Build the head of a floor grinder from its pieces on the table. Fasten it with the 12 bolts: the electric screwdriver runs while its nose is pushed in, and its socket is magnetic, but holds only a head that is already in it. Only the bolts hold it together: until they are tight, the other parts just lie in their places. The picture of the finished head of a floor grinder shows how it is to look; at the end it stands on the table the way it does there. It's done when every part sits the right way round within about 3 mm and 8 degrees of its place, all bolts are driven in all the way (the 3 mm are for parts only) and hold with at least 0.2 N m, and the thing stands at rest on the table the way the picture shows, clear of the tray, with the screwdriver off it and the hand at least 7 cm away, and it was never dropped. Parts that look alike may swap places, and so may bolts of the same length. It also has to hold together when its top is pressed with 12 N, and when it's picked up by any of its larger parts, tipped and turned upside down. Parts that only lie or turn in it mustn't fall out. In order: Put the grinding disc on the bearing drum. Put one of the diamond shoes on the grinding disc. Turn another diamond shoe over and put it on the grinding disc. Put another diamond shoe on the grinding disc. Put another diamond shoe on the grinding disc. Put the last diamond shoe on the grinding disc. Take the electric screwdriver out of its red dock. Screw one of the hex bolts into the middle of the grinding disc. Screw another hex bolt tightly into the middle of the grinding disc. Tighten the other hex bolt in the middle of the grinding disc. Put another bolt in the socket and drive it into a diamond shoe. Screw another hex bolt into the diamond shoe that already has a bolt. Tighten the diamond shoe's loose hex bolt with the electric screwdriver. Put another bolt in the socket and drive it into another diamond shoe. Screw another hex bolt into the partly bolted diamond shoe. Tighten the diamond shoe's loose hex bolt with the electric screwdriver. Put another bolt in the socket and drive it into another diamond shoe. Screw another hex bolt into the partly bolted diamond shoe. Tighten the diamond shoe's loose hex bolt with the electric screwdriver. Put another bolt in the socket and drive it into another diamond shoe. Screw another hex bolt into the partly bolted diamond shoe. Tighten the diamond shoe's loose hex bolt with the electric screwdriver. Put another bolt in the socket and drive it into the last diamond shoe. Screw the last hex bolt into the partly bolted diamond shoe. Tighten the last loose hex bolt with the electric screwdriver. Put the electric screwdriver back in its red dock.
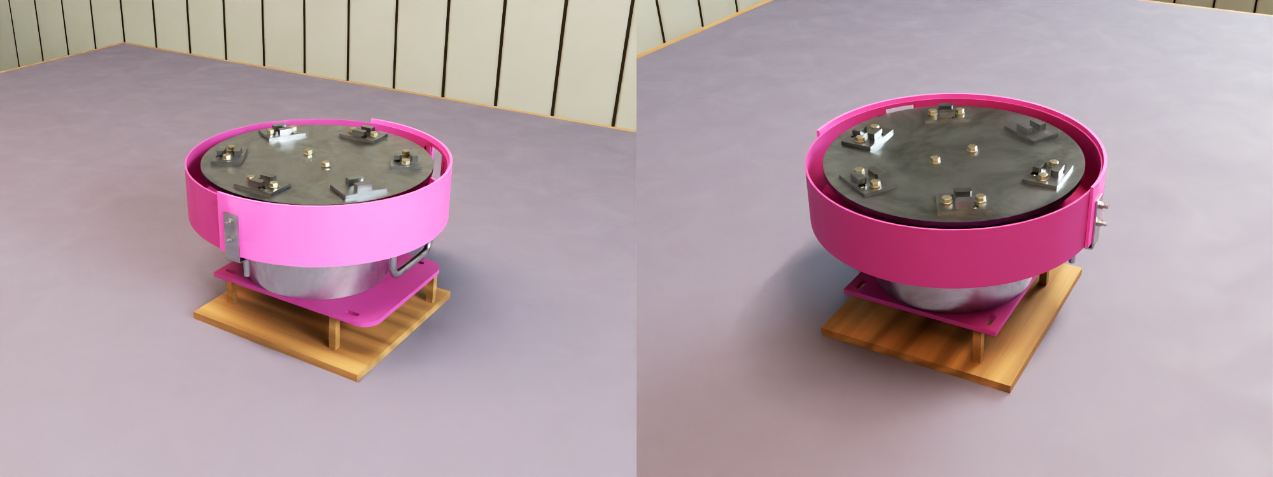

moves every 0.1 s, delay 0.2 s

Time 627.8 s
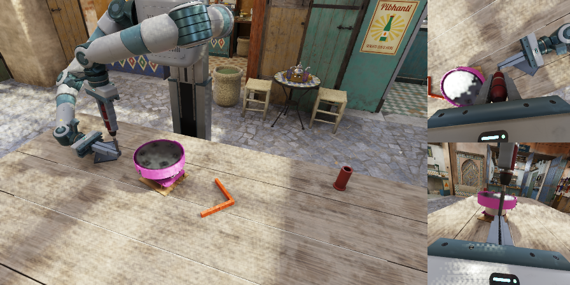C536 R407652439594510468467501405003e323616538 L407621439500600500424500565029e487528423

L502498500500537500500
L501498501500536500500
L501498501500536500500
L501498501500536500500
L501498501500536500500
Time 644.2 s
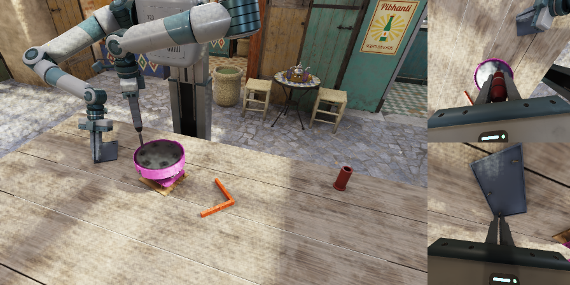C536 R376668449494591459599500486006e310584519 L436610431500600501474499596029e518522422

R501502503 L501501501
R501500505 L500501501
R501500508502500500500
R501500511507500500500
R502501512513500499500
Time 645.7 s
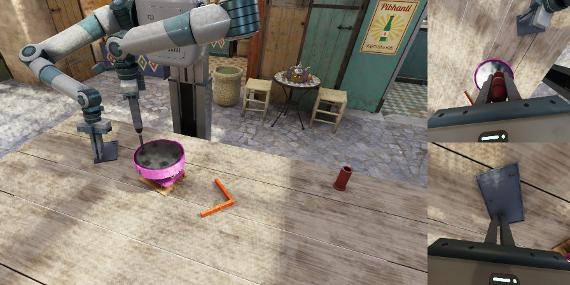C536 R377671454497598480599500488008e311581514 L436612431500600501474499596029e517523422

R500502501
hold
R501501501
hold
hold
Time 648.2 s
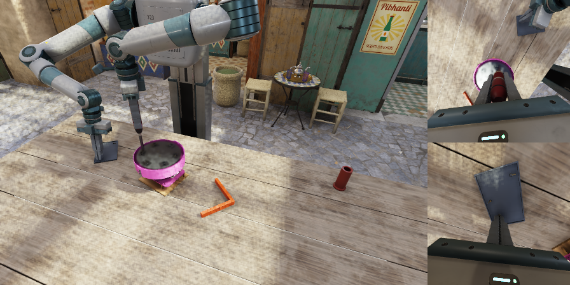C536 R377671454497598480599500488002e311581514 L436612431500600502474498596029e518523422

R500499500500500500509 L499498502
L499499501
L499499500
R501499501500500500509 L500499500
hold
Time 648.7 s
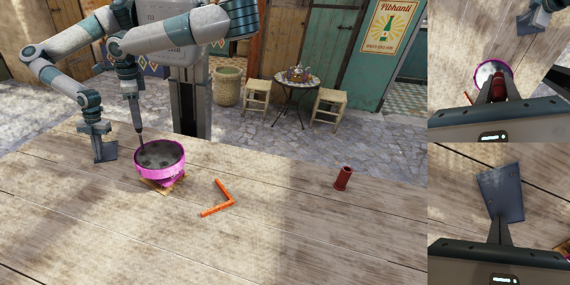C536 R377671454497598480599500488003e311581514 L435612431500600501474499596029e517523422

L502499501
hold
hold
hold
hold
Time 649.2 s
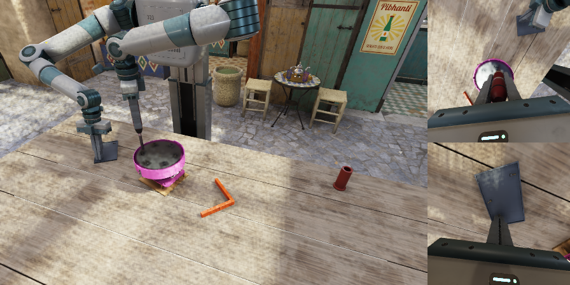C536 R377671454497598480599500488003e311581514 L435612431500600501474499596029e517523422

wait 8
L500499501
L500501501
hold
L501502501
hold
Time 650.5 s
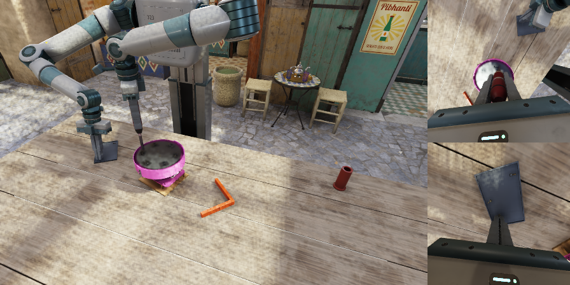C536 R377671454497598480599500488003e311581514 L435612431500600501474499596029e517523422

L501500500
L501499500
L502499501
L502499502
L502499503
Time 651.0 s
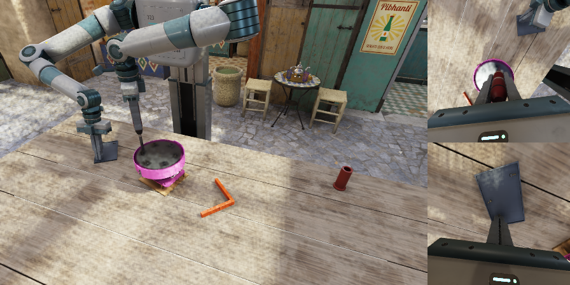C536 R377671454497598480599500488003e311581514 L435613431500600502474498596029e517524422

L501499502
L500499501
hold
hold
L501500500
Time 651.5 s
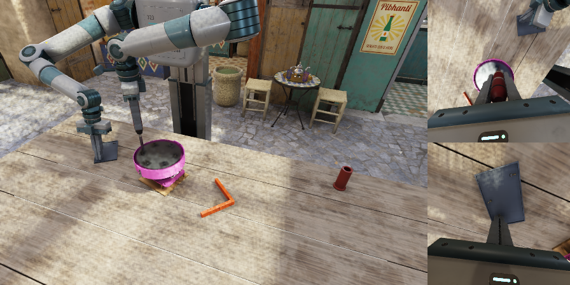C536 R377671454497598480599500488003e311581514 L435613431500600501474499596029e518524422

L501500501
hold
L501501501
hold
hold
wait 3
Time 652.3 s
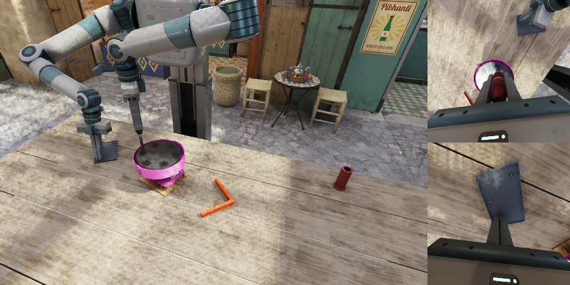C536 R377671454497598480599500488003e311581514 L435613431500600501474499596029e517524422

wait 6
R501498500
R501495500500501499500 L501501501
R502490500499502497500
R503484500499505494500 L501502501
R506480499499510489500
R510478497499515483500
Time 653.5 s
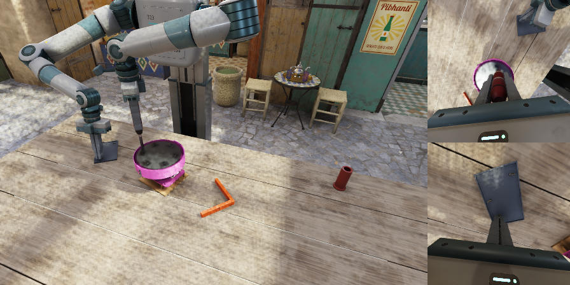C536 R377669454500598479599497486003e310580515 L435613431500600501474499596029e517524422

R514479495499521477500e485498523 L501502501e496499500
R517480493500524471500
R519481492502527468500 L501502501
R520481492504527466500 L501502501
R520481492506527465500 L501503501
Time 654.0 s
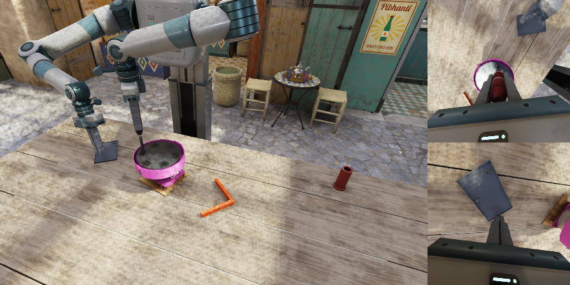C536 R383661452524594476585467459003e305579524 L435614431500600501474499596029e517523422

R519481491509526465500
R519481491511525464500
R519482491513524464500
R519484491514522464500
R518488491516521464500
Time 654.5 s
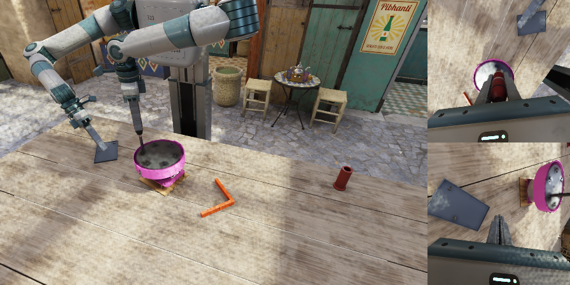C536 R390654449555579471545444431003e302583533 L435614431500600501474499596029e517523422

R517491490517519464500
R517494490519517464500
R518495490520515464500 L501503501
R517497490522513464500
R517497490522510464500
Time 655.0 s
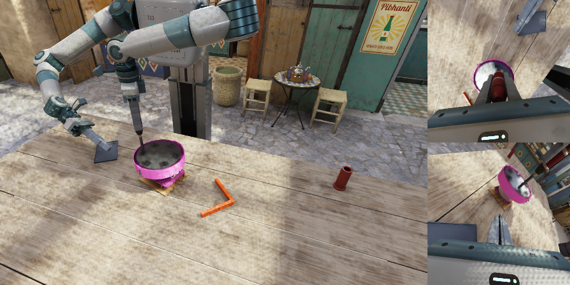C536 R397650445580551468495453412003e305593540 L435614431500600501474499596029e517523422

R517499491521508467500 L501502501
R518500492518506471500
R518502493515504478500
R517504494511502484500
R514504495507501490500
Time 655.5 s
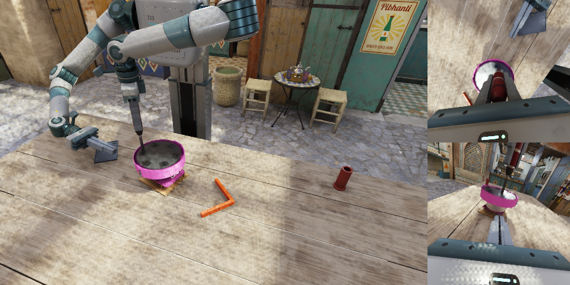C536 R404650440593517467468492406003e318612540 L435614431500600501474499596029e517523422

R510503497
hold
R503500500501500499500
hold
hold
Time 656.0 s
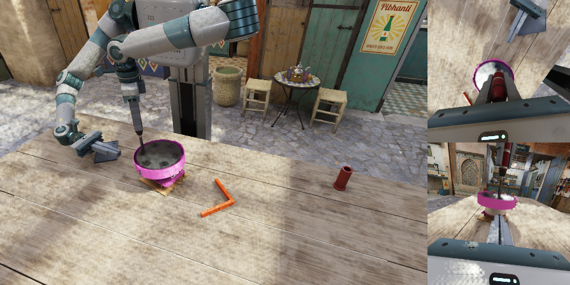C536 R407652439594510467467500406003e323616538 L435614431500600501474499596029e517523422

hold
hold
R501499501
hold
hold
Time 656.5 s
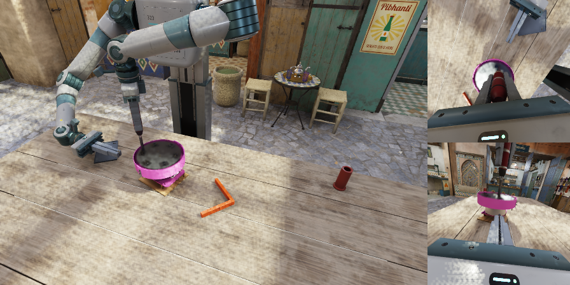C536 R408652439594510467467501406003e323616538 L435614431500600501474499596029e517523422

hold
L501500501
L501498501
L500494501500499500500
L499490502500497500500
L495486504500492500500
L489483506499485500500
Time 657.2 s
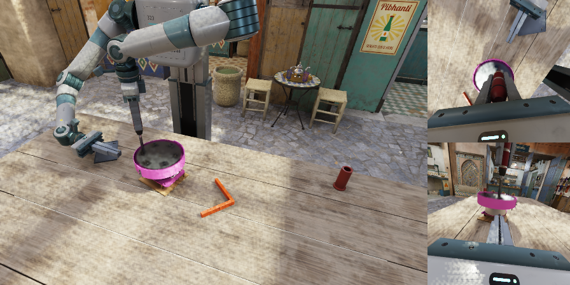C536 R408652439594510467467501406003e323616538 L435614431500600501473499596029e517523422

L481486509499477500500
L474490511500469500500
L470492512500464500500
L468494513500461500500e464491502
L467494514500460500500
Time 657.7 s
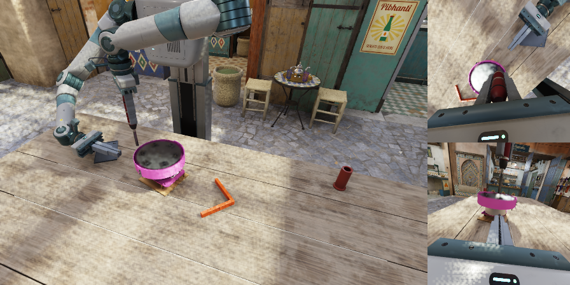C536 R408652439594510467467501406003e323616538 L427609434500600501442499582029e509519423

L467495513500459501500
L468497512500459501500
L470500510500460501500
L474506509500465500500
L479512507500471500500e472503504
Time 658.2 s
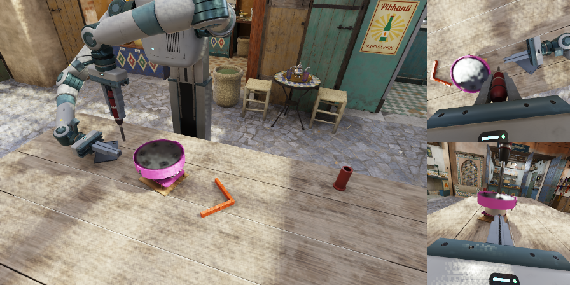C536 R408652439594510467467501406003e323616538 L415608439500600501409499542029e497516424

L486517505499479500500
L493520503499487501500
L499518501
L501513501
L501507501500499500500
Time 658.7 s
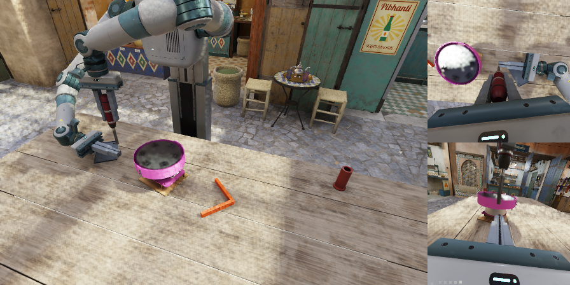C536 R408652439594510467467501406003e323616538 L408614441500600500400500509029e487517426

hold
hold
hold
hold
hold
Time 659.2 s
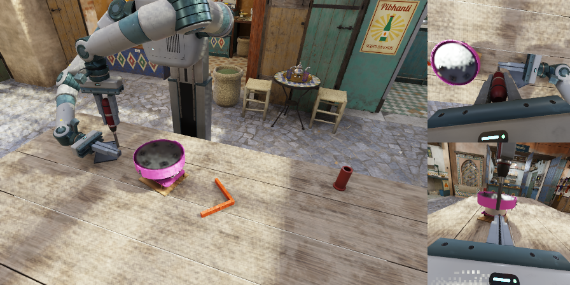C536 R408652439594510467467501406003e323616538 L407617441500600500400500508029e486520425

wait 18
L501499499
L501501496
L501502494
L501503495
L501503498
L501504500
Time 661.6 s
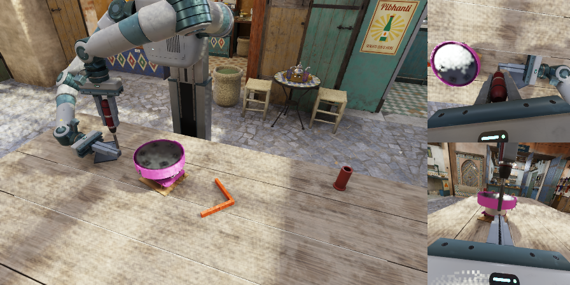C536 R408652439594510467467501406003e323616538 L407618440500600500400500508029e486520425

L501503501
L501503501
L501503501500504500500
L501504501500515500500
L502503501500526500500
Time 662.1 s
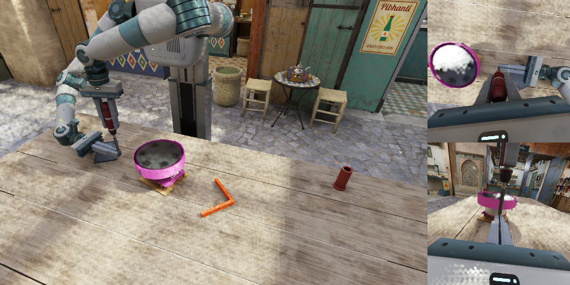C536 R408652439594510467467501406003e323616538 L407620439500600500400500509029e486522425

R501498500499500500509 L503502501500533500500
L503500500500536500500
L503500500500536500500
L503500500500536500500
L502500501500536500500e500505499
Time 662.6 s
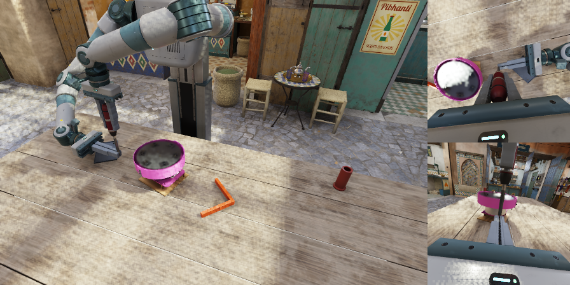C536 R408652439594510467467501406003e323616538 L407621439499600500411499545029e486524424

L502500501500537500500
L501499501500537500500
R501499501 L501499500500537500500
L501499500501536500500
L502499500501536500500
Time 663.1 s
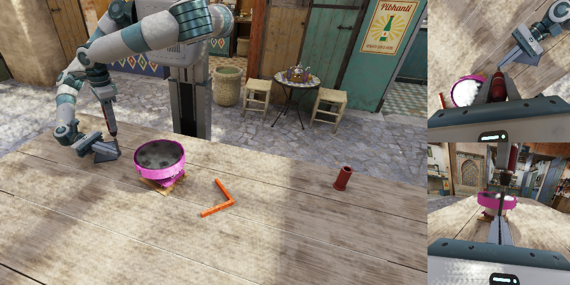C536 R408652439594510467467500406003e323616538 L408621439500600500450500586029e487526424

L502499500500536500500
L501498500500537500500
L501498500500537500500e498503500
L501498500500536500500
L501499501500536500500
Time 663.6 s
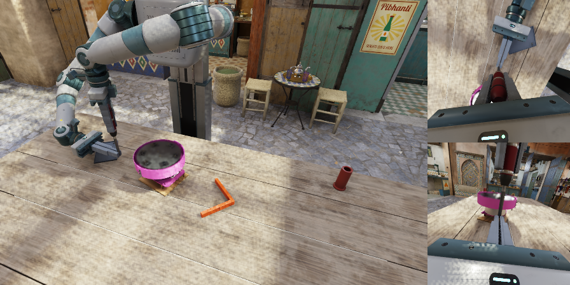C536 R408652439594510467467500406003e323616538 L408621439500600501494499600029e488528423

L501499501500536500500
L501499501500537500500
L501499501500537500500
L501498501500536500500
L501498500500532500500
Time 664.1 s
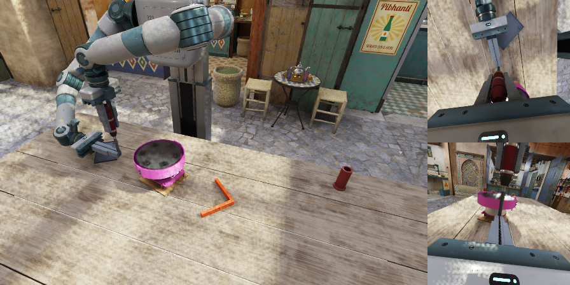C536 R408652439594510467467500406003e323616538 L408621438500600501545499589029e488529423

L501498500501521500500
hold
L501499501
L501499501500501500500
hold
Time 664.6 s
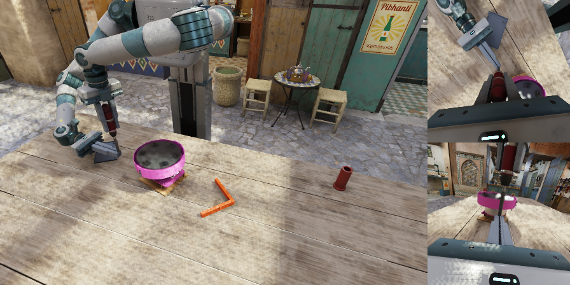C536 R408652439594510467467500406003e323616538 L407621438501600501572499569029e488531423

hold
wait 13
R501499501500500500514
R501499501500500500506 L501498501
R500499501500500500505 L501497501
R495500502500500502500 L502494501
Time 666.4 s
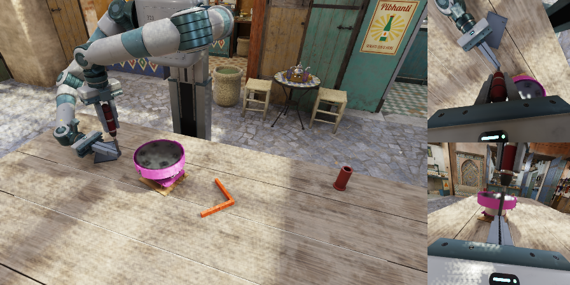C536 R408652439594510467467500406017e323616538 L407621438501600501572498569029e488531423

R489501505499500505500 L503489501500498500500
R480503508496500511500 L507483500500493500500
R474505512494500517500e473474510 L513476498500486500500e512483501
R472506515491500525500 L521470496499477500500
R474507517489499532497 L529467494500468500500
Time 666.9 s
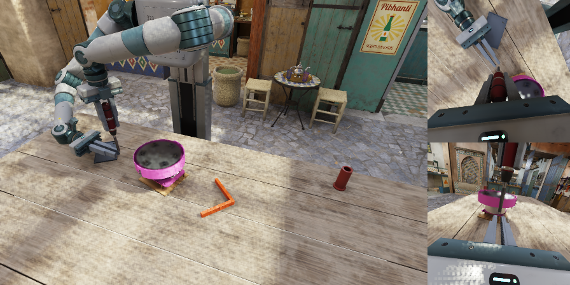C536 R404652440593514467467498406011e320614540 L408619438501600502571498571029e488530423

R477508518488497537509 L535468492500462500500
R479508518488495539500 L538472489500459500500
R480506517489494538497 L538480486500459500500
R481505516491494536500e478445484 L536488484500462500500e534488502
R481504516492493534505 L533494484500465500500
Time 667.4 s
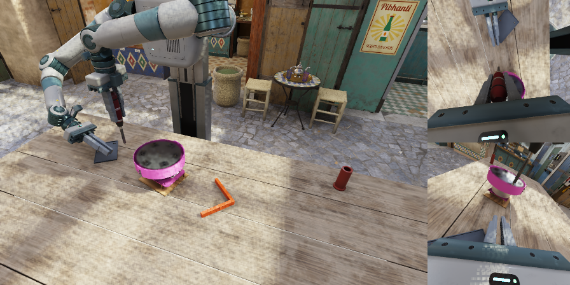C536 R394656447580548465476472407010e306596543 L419607435500600501534499594029e501520423

R481504516493491535500 L530499485500468500500
R480504516494490536504 L527503487500473500500
R479504516494489538500 L521507490500480499500
R477504516495489540500e505490476 L514510494500487499500
R475503516497488541497 L508510497500493500500
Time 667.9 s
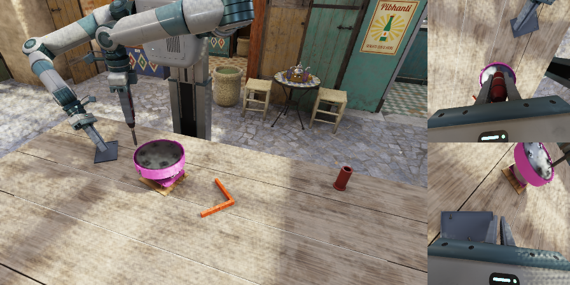C536 R386659454552578465505457410009e299579539 L432605428500600501485499599029e514517423

R474502516499487541500 L503508500
R474501517501486541508
R475500517502486540500 L501501501
R478502516503487537500
R482506514504489532500
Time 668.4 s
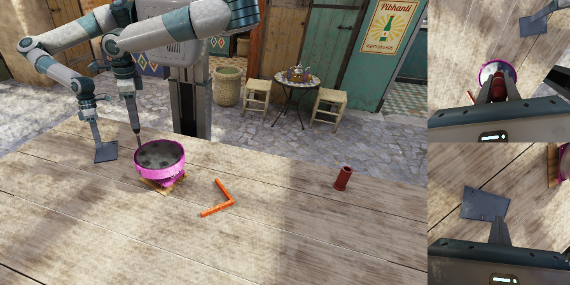C536 R376661461509594468543467416005e302576528 L435609427500600501473499596029e517519423

R487511510505492525500
R492514507504494519500 L501498501
R496514504503496512500
R498511503502498507500
R499506502501499504500
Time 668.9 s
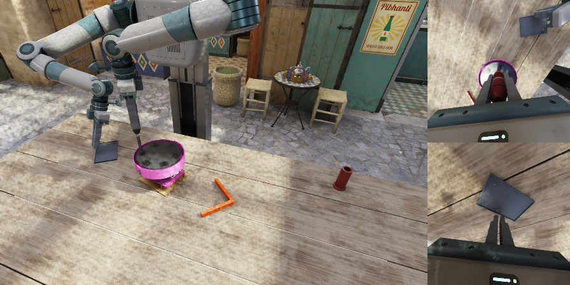C536 R369664466472592472564496423006e312579512 L435609426500600501473499596029e517519423

hold
R501500501
hold
hold
hold
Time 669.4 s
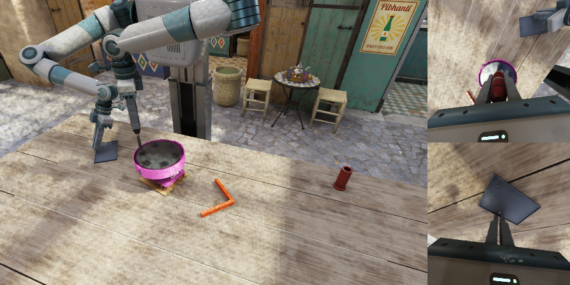C536 R369667466468591472565500424006e313581510 L435609426500600501473499596029e517519423

hold
hold
hold
hold
hold
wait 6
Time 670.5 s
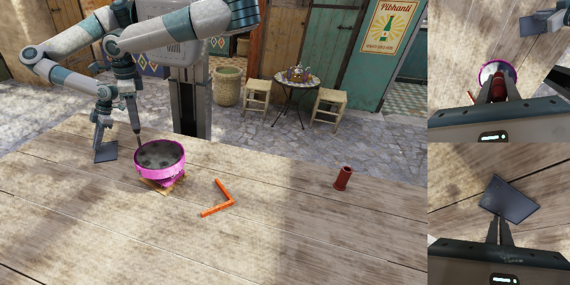C536 R369667466468591472565500424006e313581510 L435609426500600501473499596029e517519423

hold
hold
hold
hold
hold
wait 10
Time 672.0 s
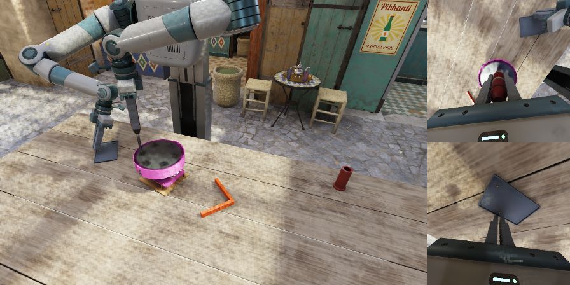C536 R369667466468591472565500424006e313581510 L435609426500600501473499596029e517519423

hold
hold
hold
hold
hold
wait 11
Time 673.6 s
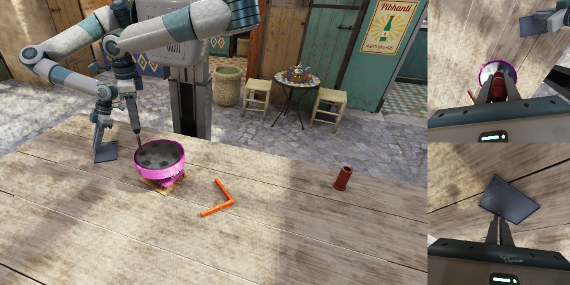C536 R369667466468591472565500424006e313581510 L435609426500600501473499596029e517519423

hold
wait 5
R500501501500501500500 L500500501
R500503501500503500500 L500501500
R499505501 L500503500
R499506501500503500500 L501503500
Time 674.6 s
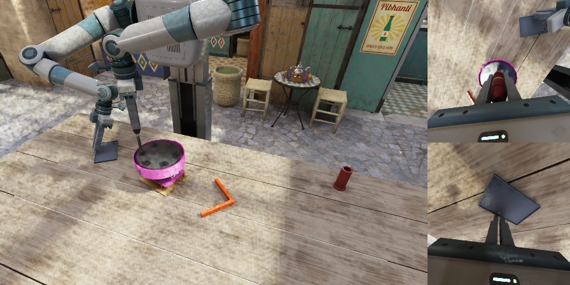C536 R369667466468591472565500424006e313581510 L435609426500600501473499596029e517519423

R499506501 L501502501
R500504501e502500497 L501502501
R502503502
R503501503 L501501501
R505501504
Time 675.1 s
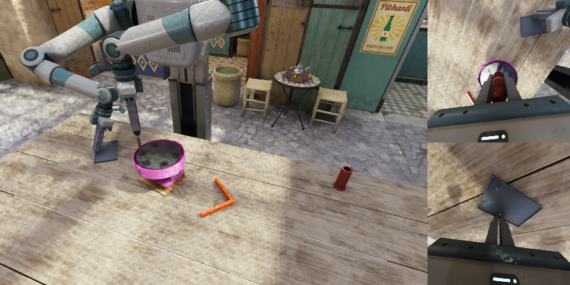C536 R368669466467591474563500422006e314582510 L435611426500600501473499596029e517520423

R506501506501500499500 L500500501
R508501506503500496500
R508501507506500492500
R507501506510500488500
R506501506511500487500
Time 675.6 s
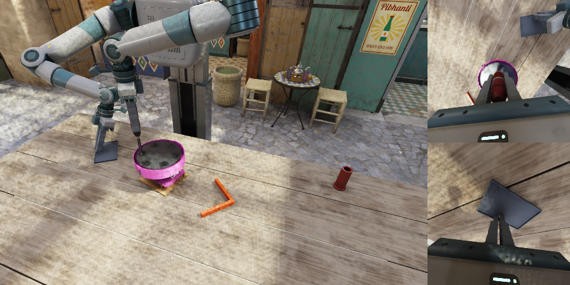C536 R370670467468591475563500422006e315583510 L435612426500600501473499596029e517521423

R505500504509500489500
R503499503506500493500
R501499501503500496500
R500499500501500498503
hold
